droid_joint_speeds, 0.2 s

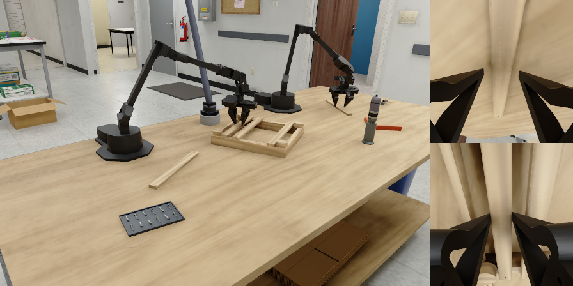R joints 71 30 80 0 70 138, 217 -15 54, 0 0 -100, 92 39 0, 28. L joints -40 8 123 -18 54 -64, 269 709 22, -21 14 -97, -57 -82 0, 50. Camera 1199 -961 512, -71 59 -37, 64 77 0

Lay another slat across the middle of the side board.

[0.00, 0.01, 0.00, -0.01, 0.00, 0.00, 0.72, 0.00, 0.08, 0.00, -0.02, -0.07, 0.03, 0.25]
